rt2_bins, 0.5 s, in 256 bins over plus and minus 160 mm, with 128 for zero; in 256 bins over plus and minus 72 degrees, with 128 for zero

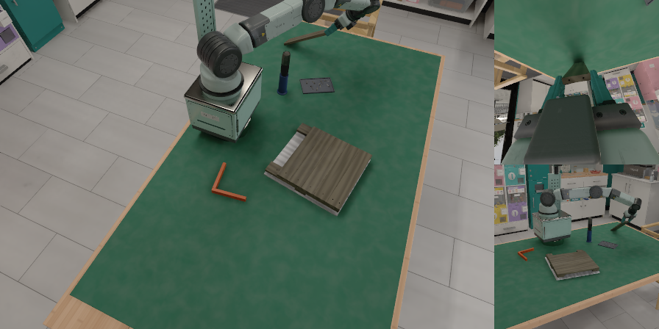R 257 565 179, -57 15 -81, -26 -97 0, 52. Camera 463 -848 1108, -23 51 -83, 91 41 0

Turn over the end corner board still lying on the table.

0 154 121 65 117 89 130 146
